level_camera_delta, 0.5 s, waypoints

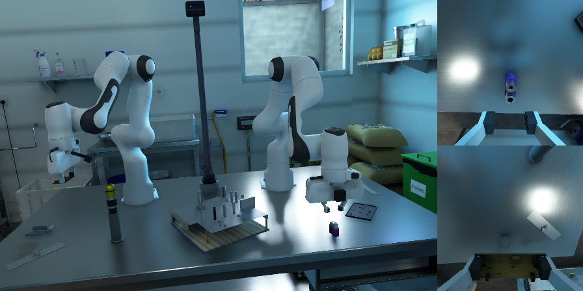R -611 332 1199, 0 100 0, 2 0 -100, 67. L 381 473 1072, 0 100 0, 99 0 13, 38. Camera 572, -1 20 98, 100 6 0

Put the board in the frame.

R674485407499537499490 L500500499500500500500
